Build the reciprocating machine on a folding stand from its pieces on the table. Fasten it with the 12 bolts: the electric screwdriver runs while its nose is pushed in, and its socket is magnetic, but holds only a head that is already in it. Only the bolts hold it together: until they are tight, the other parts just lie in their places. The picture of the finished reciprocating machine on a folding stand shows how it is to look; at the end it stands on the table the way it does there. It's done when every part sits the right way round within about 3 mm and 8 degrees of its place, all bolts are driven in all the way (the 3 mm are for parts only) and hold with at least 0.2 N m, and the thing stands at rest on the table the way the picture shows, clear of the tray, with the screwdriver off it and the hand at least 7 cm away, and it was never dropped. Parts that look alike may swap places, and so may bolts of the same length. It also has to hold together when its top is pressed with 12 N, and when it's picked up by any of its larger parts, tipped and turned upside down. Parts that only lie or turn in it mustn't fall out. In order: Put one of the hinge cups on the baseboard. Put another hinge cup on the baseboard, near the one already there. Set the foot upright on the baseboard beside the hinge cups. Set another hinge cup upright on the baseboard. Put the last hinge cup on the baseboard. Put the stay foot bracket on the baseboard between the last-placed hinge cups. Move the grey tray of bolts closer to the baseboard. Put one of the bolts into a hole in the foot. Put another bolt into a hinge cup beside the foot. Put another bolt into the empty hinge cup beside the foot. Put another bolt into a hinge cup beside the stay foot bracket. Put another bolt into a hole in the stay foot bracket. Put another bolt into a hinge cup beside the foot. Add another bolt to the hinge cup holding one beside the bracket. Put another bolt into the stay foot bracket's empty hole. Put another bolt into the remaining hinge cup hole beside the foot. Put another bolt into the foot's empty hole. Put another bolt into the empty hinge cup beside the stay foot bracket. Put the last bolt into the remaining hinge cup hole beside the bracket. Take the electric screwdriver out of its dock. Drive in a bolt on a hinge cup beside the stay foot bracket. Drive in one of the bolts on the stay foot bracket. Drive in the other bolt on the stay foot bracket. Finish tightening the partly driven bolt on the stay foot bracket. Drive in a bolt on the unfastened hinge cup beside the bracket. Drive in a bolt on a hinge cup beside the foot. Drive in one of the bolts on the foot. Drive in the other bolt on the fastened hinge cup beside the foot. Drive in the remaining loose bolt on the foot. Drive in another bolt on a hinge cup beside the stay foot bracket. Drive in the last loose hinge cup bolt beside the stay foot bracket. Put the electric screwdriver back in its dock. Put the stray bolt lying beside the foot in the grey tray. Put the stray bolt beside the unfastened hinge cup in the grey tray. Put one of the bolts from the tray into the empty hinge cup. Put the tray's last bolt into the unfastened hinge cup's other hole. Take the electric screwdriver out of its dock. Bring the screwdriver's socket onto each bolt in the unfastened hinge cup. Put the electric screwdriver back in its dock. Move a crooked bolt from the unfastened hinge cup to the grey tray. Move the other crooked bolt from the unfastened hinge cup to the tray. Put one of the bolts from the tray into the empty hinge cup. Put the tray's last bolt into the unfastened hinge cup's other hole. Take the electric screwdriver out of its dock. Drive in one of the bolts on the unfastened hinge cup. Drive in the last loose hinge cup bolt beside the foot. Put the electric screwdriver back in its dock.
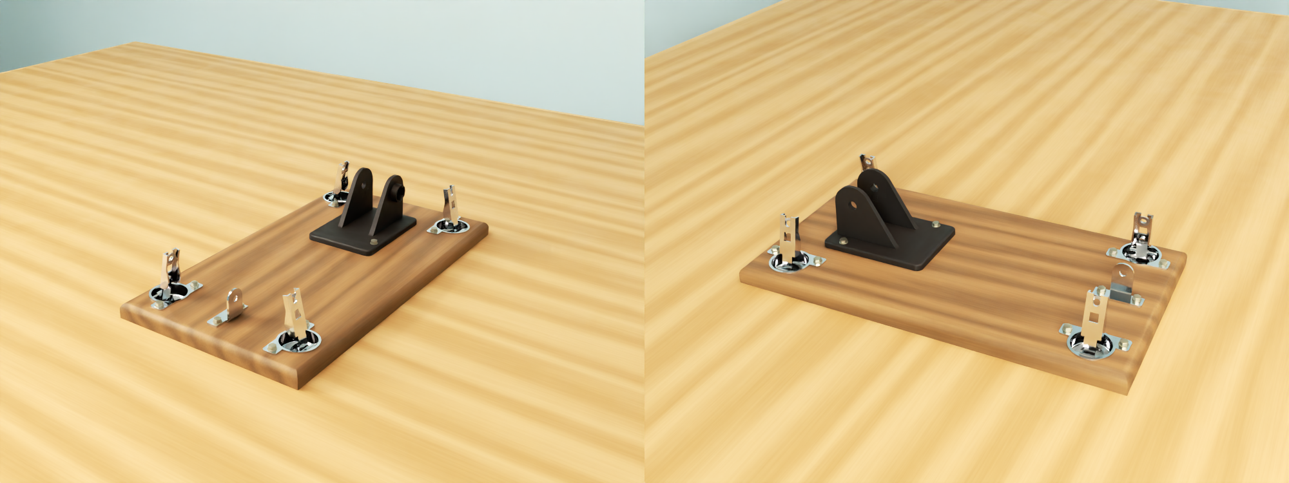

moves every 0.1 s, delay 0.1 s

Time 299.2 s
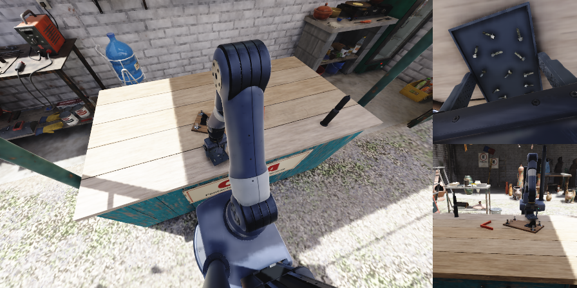C556 R499673354500600499411500454096e511538319

hold
hold
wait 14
R500498499
R500500499501500500500
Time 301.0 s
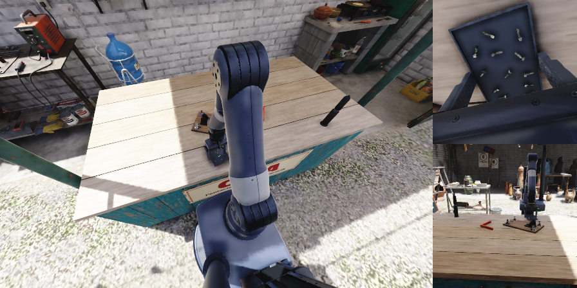C556 R500674354500600499411500454096e511539320

R501500499
R501500499
hold
R500499500
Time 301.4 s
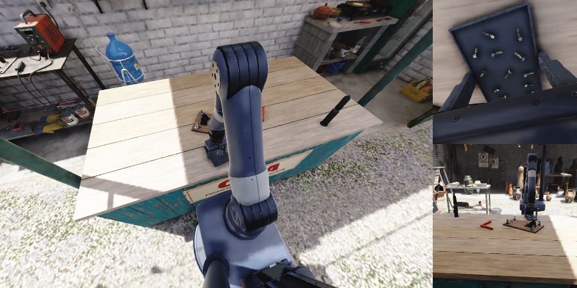C556 R500676354501600500411501454096e510540321

R500499500
R500499499
hold
R501498499
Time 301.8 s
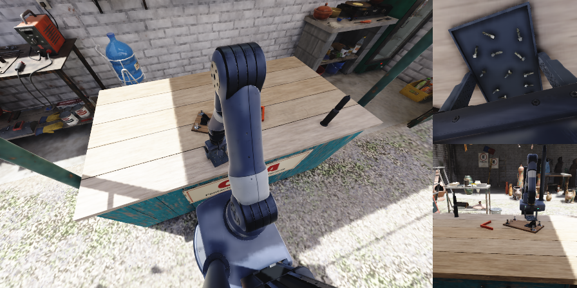C556 R499677354501600500411501454096e510540322

hold
R501498500
hold
hold
hold
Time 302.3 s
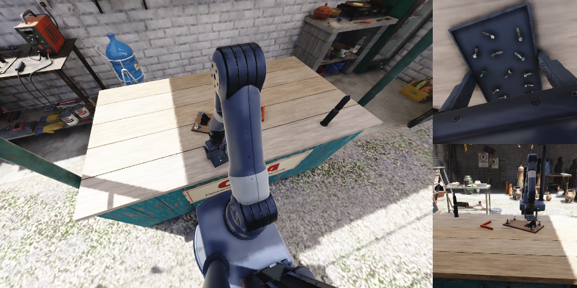C556 R499677354500600500411500454096e510540322

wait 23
R501501500500500500514
R501501500500500500511
R501500499
hold
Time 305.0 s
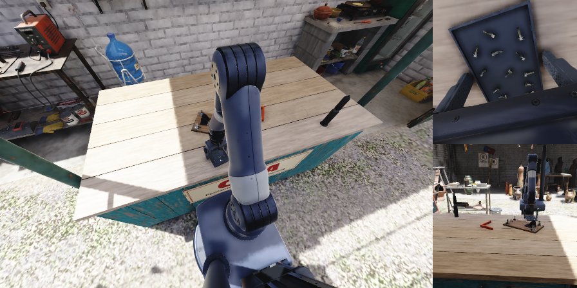C556 R499677355500600500411500454107e510540323

R500500499
R500499499
R500497499
R501495500
R501493500
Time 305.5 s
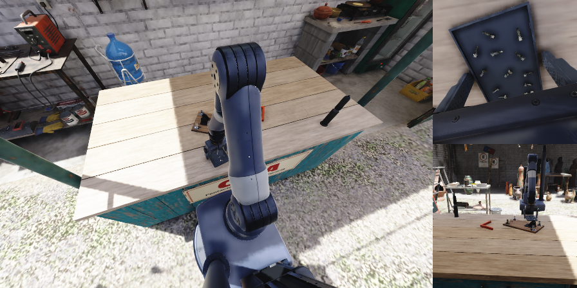C556 R499676354500600500411500454107e510540322

R500490500
R500488499
R502485499500501500500
R504481499498502501500
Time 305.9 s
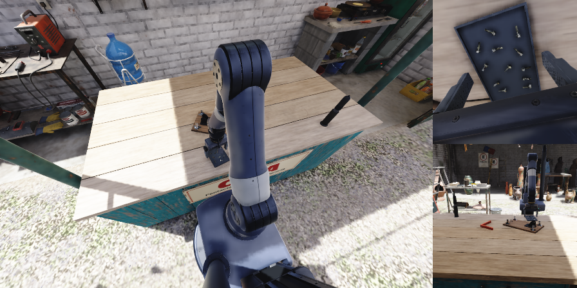C556 R499672354500600500411500454107e511538319

R504482499495505502500
R505487499493509502500
R506492500491512503500
R505494500489513504494
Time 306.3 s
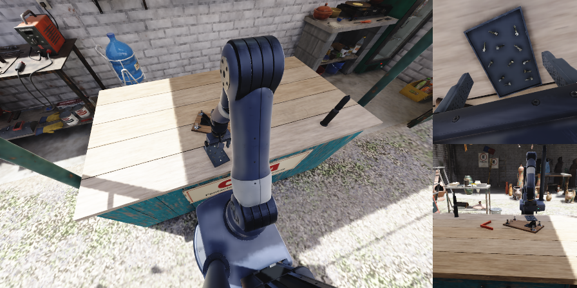C556 R501665354497600492407494464107e514535315

R505495500488514504500
R505496499489514503494
R505497499489513503494
R505497499489513504494
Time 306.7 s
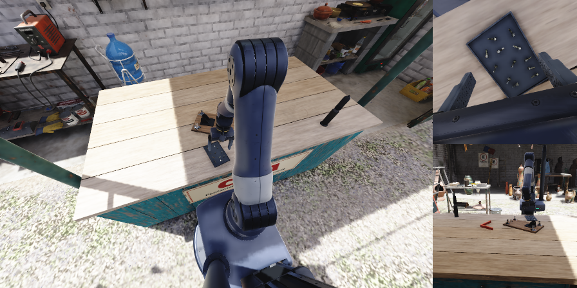C556 R503663354488597477402484486095e518537319

R505497500489514504494
R504497500489514503494
R504499499488514504494
R504499499489513504494
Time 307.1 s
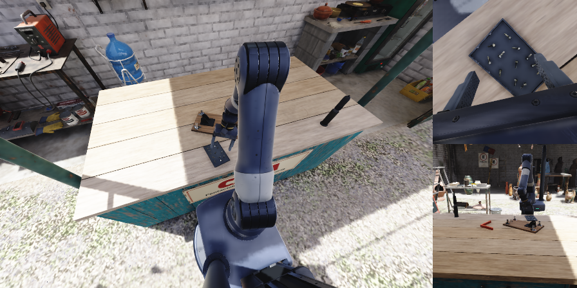C556 R505662354477590465403479509083e522540324

R505499499489513504494
R504499499489514503494
R504499499489514503494
R504499498489513504494
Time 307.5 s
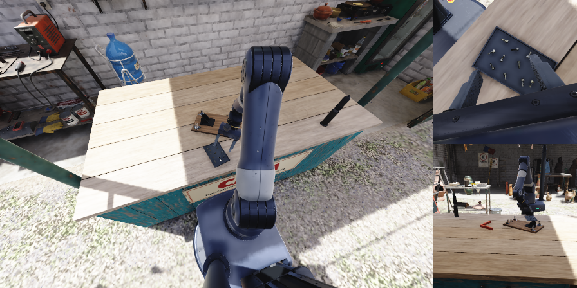C556 R507662354463582456409477533071e527544330

R504500499489513504494
R503500499489514504494
R503500499489514504494
R504501498489514504494
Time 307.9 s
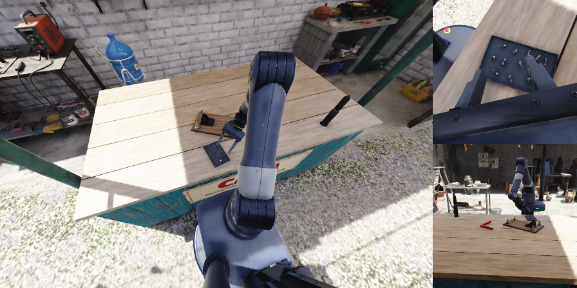C556 R508662354449571452419479555059e532549334

R503501498489513503494
R503501498489513503494
R503501498489514504494
R502502498489514504494
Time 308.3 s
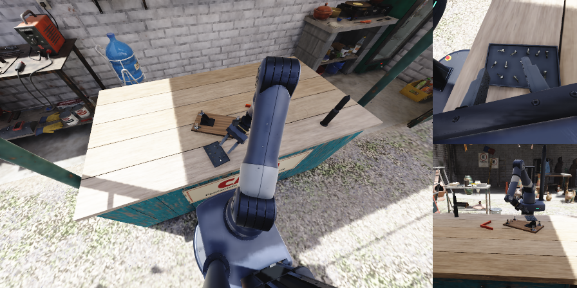C556 R510662354436560453433486573047e538553338

R502503498489513504494
R502503498491512503494
R501503498492510503495
R499504497493508502500
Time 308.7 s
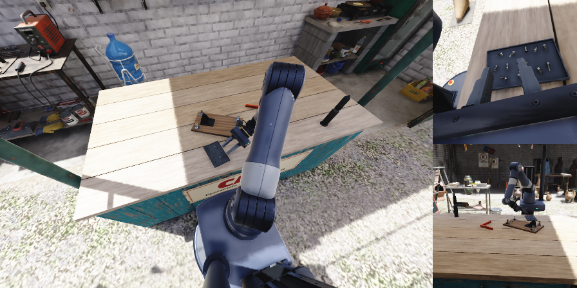C556 R510664353424549458450495586036e545558341

R497506497495506501500
R496507496
R497506497499501500500
hold
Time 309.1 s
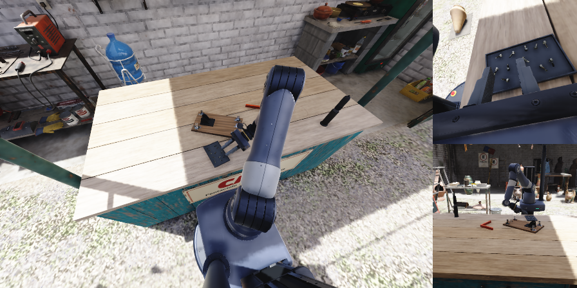C556 R509667352420546461456500590036e547561343

hold
hold
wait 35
R498501499501500500477
R494503496
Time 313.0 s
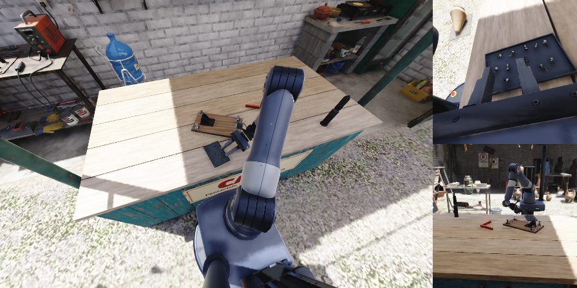C556 R509667352420545461456501590036e547562343

R491506494500501500500
R491507494
R493507495
R494508496500501500500
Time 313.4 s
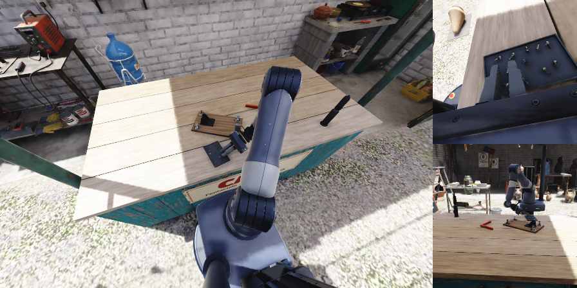C556 R506669350420546462457500590013e545563344

R496507497
R498506498
R498505499
R499504499
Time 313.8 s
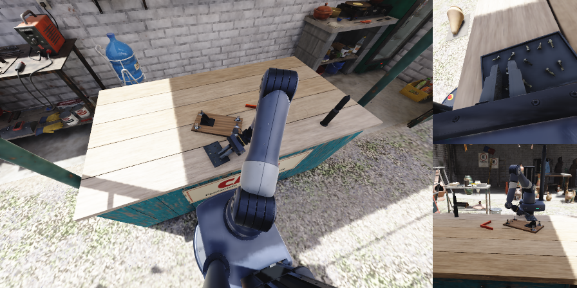C556 R504673349419545462458500591013e545565346

R500504499
R500503499
hold
hold
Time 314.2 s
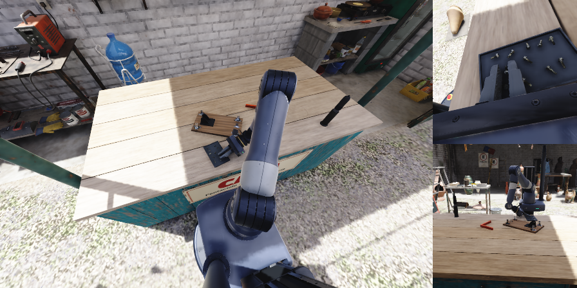C556 R503674349419545462458500591013e545566347

R500501500500500500487
hold
hold
hold
hold
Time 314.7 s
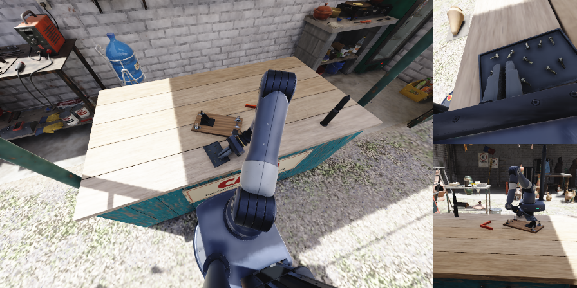C556 R503674349419545462458500591006e545567347

hold
R500501499
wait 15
R499496501
R498489503
R495482510503499498500
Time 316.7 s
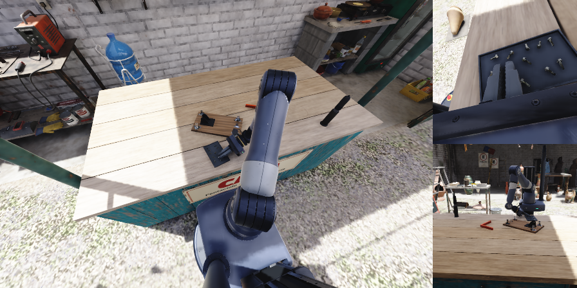C556 R503673350419545462458500591006e545566347

R492480517506497495500
R489481522508495492500
R488485524511494490500
R488488524512493489500
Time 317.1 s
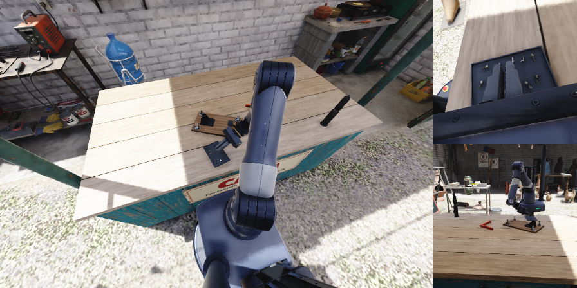C556 R499665357426556463453496588006e538558342

R489491524513493489500
R490492523513492489500
R490493521512492489500
R490494521513493488500
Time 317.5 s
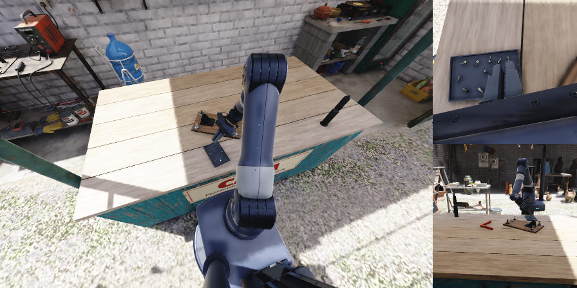C556 R495661368441574467441489580006e529550337

R490495520513493488500
R490495521513493489500
R490496521512493489500
R490497520513493488500
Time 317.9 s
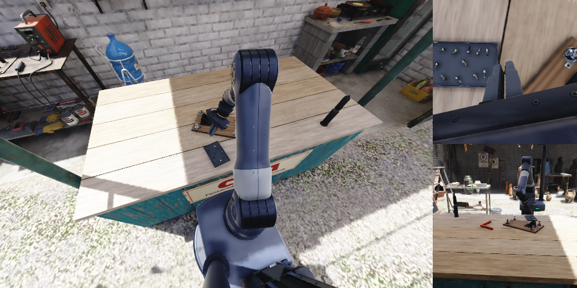C556 R490659377459588477431486571006e521546332

R491498519513492489500
R491498520513492489500
R491498521513493488500
R490498521513493488500
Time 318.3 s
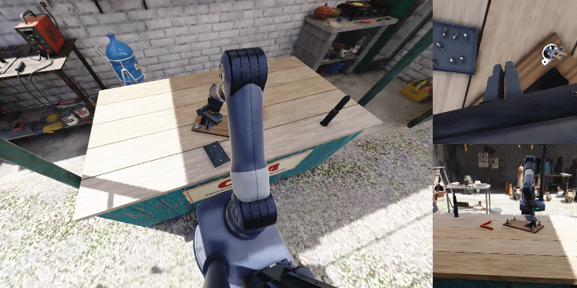C556 R486659386478597491421487559006e514545330

R491499520512493489500
R491501520512493489500
R491502521513492488500
R491503520512492489500
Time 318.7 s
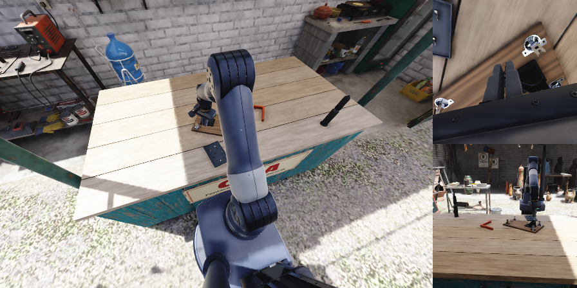C556 R481659395495600508413492548006e507546329

R492503520511494490500
R492505518510495492500
R492508517508495493500
R494510512505497495500
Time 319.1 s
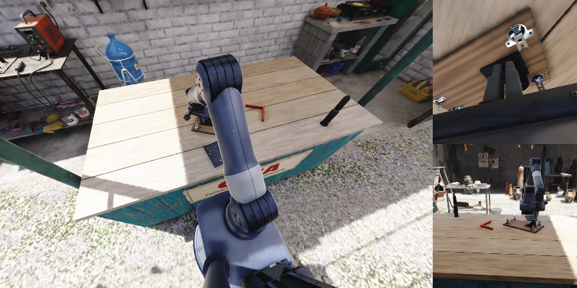C556 R478661404508597523408498539006e501549330

R497511507503499498500
R500507503
hold
hold
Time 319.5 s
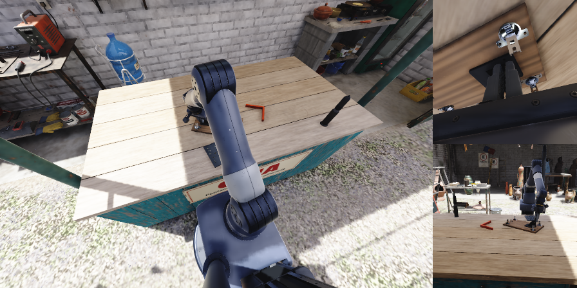C556 R476665407511596527407500537006e498553333

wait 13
R500500499
R500502498
R501504498
R501505498
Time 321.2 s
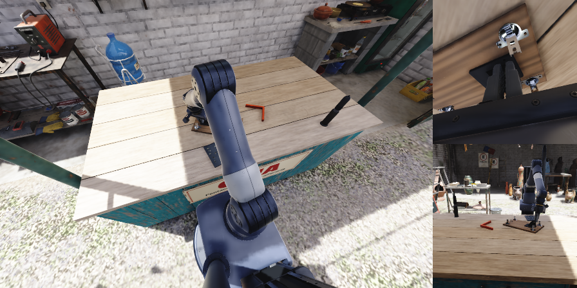C556 R476666407511596527407500537006e497553333

R501505499
R500504500
R500503500
R501503500
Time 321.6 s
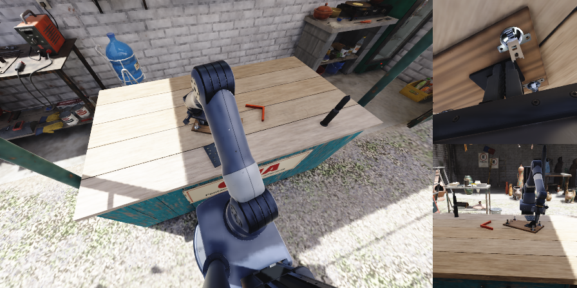C556 R476668407511596527407500537006e497554334

R501502499
R501501499
R501501499
R501501500
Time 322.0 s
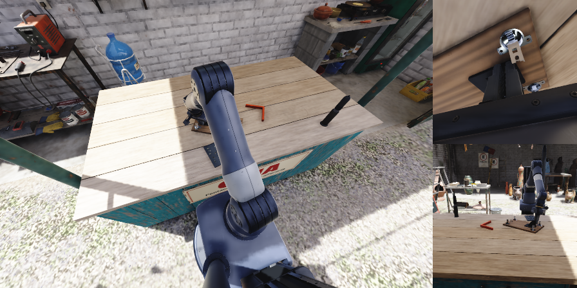C556 R476669407511596527407500537006e497555335

hold
R500501500
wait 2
R501502499
R501503499
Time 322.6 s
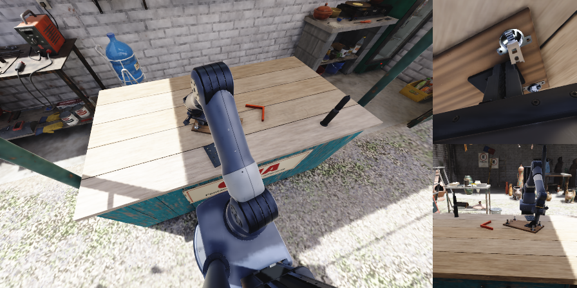C556 R476670407511596527407500537006e497556335

R501504499
R501499499
hold
hold
hold
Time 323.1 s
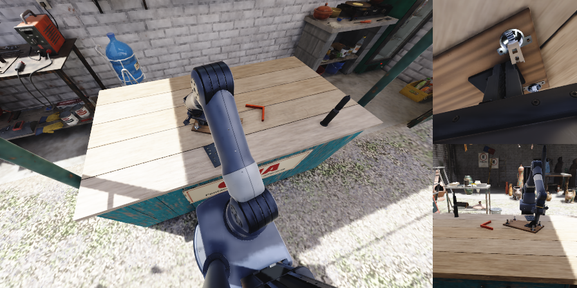C556 R476670407511596527407500537006e497555335

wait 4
R500498499
hold
R501498499
R501499500
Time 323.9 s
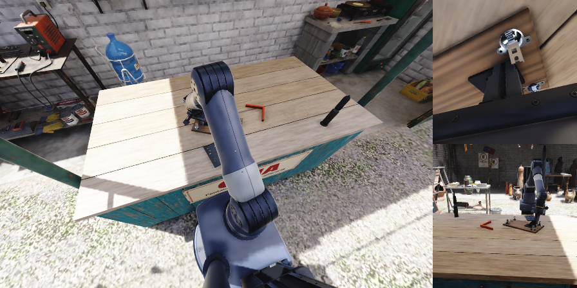C556 R476669407511596527407500537006e497555335

R501500500
R501501500
hold
R501500499
R501501499
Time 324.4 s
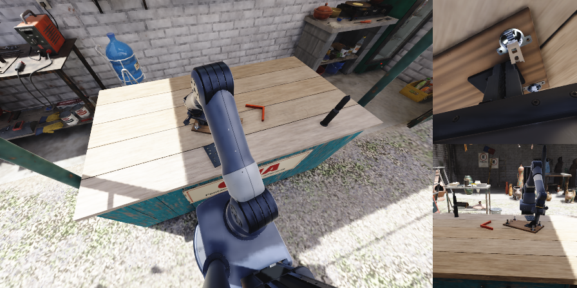C556 R476670407511596527407500537006e497556335

hold
R500501499
R501501499
R501501499
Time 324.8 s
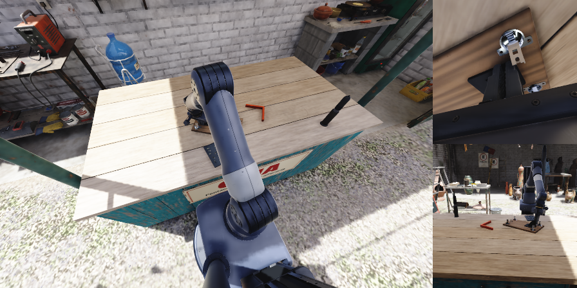C556 R476670407511596527407500537006e497556335

R501501499
R500501500
R500501500
R500501499
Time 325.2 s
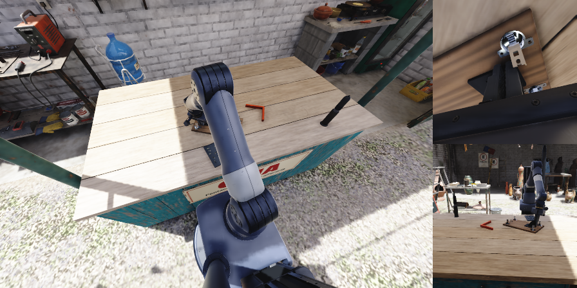C556 R476671407511596527407500537006e496556335

R501501499
R501502499
hold
R501502499499500500500
hold
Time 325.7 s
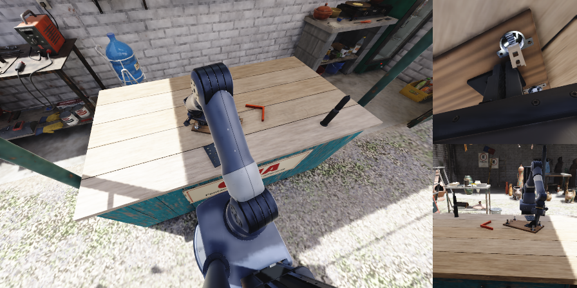C556 R476672407511596527407500537006e496556336

hold
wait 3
R502502499
hold
R502502500
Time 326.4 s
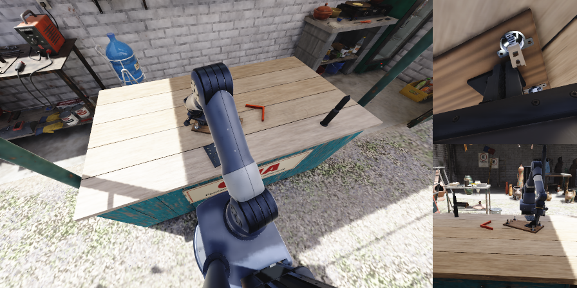C556 R477672407511596527407500537006e496556336

R500501500
hold
R499501500
R498501499
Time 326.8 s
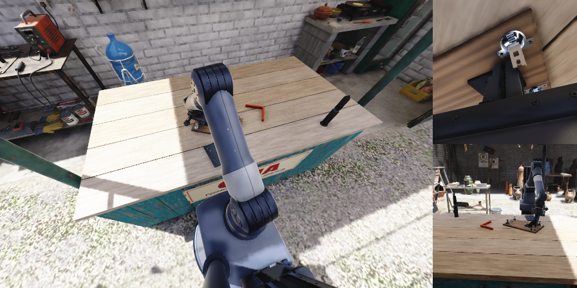C556 R477672407511596527407500537006e496557336

R499501498
hold
R501501498
hold
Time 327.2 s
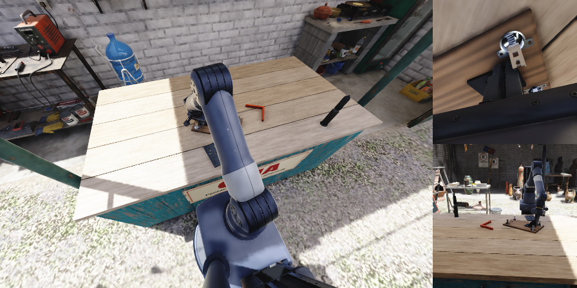C556 R476672407511596527407500537006e496557336

hold
R501501498
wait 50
R500501499500500500514
R500501499500500500507
hold
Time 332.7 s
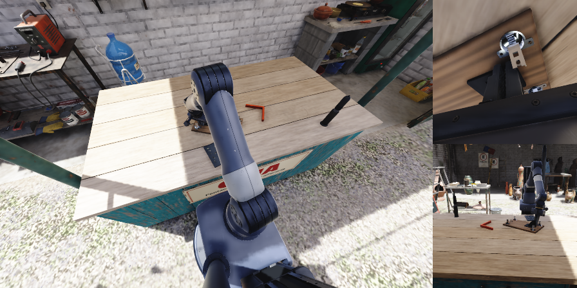C556 R476672407511596527407500537010e496557336

hold
hold
R501498499
R501497499
R501494499
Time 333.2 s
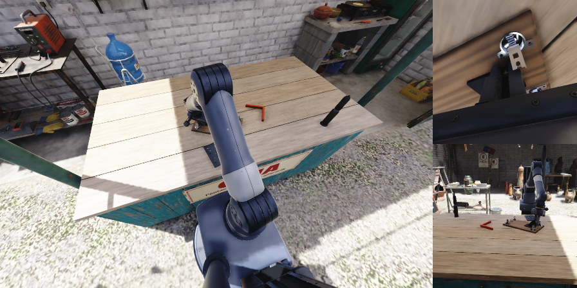C556 R476672407511596527407500537013e496557336

R501492500
R501490500
R501488499
R500485499
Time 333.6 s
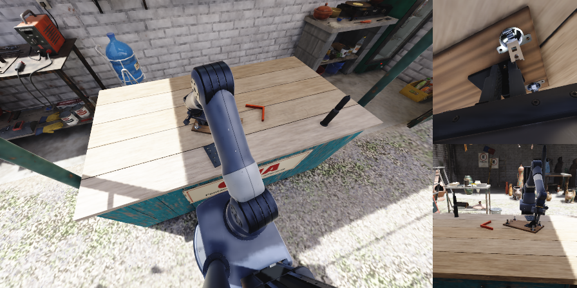C556 R476668407511596527407500537013e497555335

R500483499
R500481500
R501478499
R504479492498498499500
